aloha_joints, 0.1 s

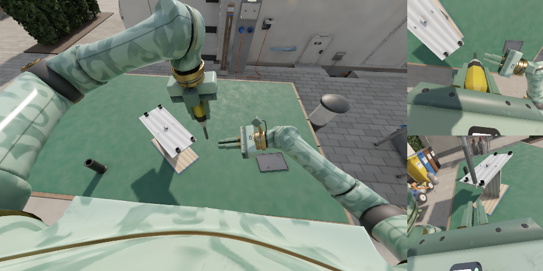R joints 24 39 -43 108 116 -60 -47, 371 -37 227, 0 93 -36, 100 -1 -3, 8. L joints 84 25 -70 114 130 -121 129, 382 41 374, 1 -17 -99, 1 -99 17, 33. Torso joints 413. Base. Head 5 57. Camera 112 7 677, 54 5 -84, 9 -100 0
[1.466, 0.436, -1.227, 1.984, 2.267, -2.120, 2.253, 0.30, 0.417, 0.672, -0.752, 1.884, 2.021, -1.050, -0.816, 0.07, 0.413, 0.000, 0.000, 0.000, 0.094, 0.991]

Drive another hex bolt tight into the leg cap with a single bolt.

[1.507, 0.427, -1.265, 1.897, 2.332, -2.220, 2.245, 0.00, 0.450, 0.771, -0.782, 1.893, 2.008, -1.072, -0.648, 0.08, 0.415, 0.000, 0.000, 0.000, 0.095, 0.991]
